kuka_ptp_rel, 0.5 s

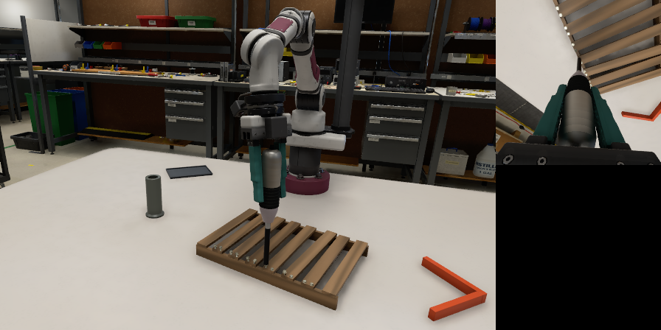R joints 3 46 61 -13 78 -74, 543 9 184, 13 14 -98, -73 69 0, 36. Camera 1126 136 428, -91 -27 -31, -29 96 3

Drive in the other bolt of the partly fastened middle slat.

PTP_REL {A1 -0.14, A2 0.71, A3 0.09, A4 0.38, A5 -0.98, A6 0.36}
GRIP(25.8)
